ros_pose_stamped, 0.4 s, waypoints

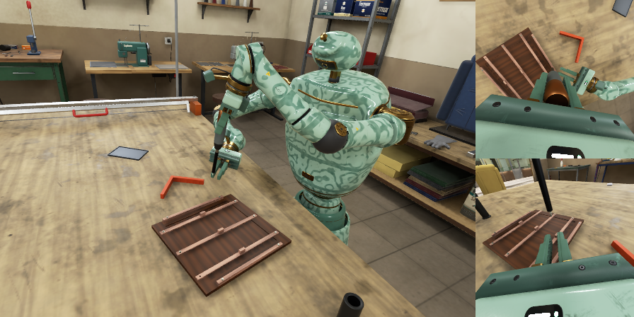R 558 -107 107, 81 53 -25, 57 -81 13, 12. L 594 -56 305, 17 -29 -94, -71 -70 8, 30. Base. Camera 1074 556 598, -60 -66 -45, -76 64 8
right_pose: {position: {x: 0.5580, y: -0.1070, z: 0.1067}, orientation: {x: -0.740, y: -0.276, z: -0.598, w: 0.138}}
right_gripper: {position: 0.0121}
left_pose: {position: {x: 0.5939, y: -0.0562, z: 0.3054}, orientation: {x: 0.912, y: -0.373, z: 0.138, w: 0.103}}
left_gripper: {position: 0.0299}
base: {forward: 0.0000, left: 0.0000, turn_left: 0.000}

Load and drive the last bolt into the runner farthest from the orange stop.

right_pose: {position: {x: 0.5587, y: -0.1067, z: 0.1061}, orientation: {x: -0.740, y: -0.276, z: -0.598, w: 0.138}}
left_pose: {position: {x: 0.5947, y: -0.0557, z: 0.3055}, orientation: {x: 0.912, y: -0.373, z: 0.138, w: 0.104}}
left_gripper: {position: 0.0003}
base: {forward: 0.0312, left: 0.0937, turn_left: -0.169}
